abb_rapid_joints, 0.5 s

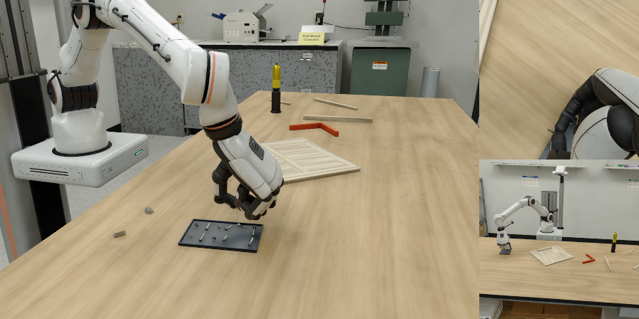R joints 34 45 67 1 79 -72, 639 -285 797, -38 16 -91, 91 23 -34, 0, tips 24 56 155, 26 77 157, 9 63 97, -14 58 86, -30 57 78. Torso joints 380. Base. Camera 858 -972 1167, -28 90 -34, 96 29 -1
MoveAbsJ [34.1,45.0,66.9,0.7,78.9,-72.4], vmax, fine, tool0;
g_MoveTo 0.0;
Set_thumb [24.5,55.8,154.8];
Set_index [26.2,77.1,156.6];
Set_middle [9.3,62.5,97.0];
Set_ring [-13.9,57.8,86.5];
Set_little [-30.3,56.7,77.8];
Set_torso [380.0];
Set_base [0.0,0.0,0.0];

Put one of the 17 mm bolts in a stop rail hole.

MoveAbsJ [20.1,37.6,76.4,-21.4,78.1,-47.8], vmax, fine, tool0;
Set_thumb [24.9,57.9,153.7];
Set_index [26.1,75.5,155.9];
Set_middle [9.2,62.6,96.9];
Set_ring [-14.0,58.1,86.3];
Set_little [-29.3,56.6,78.3];
Set_base [-0.1,0.1,0.0];
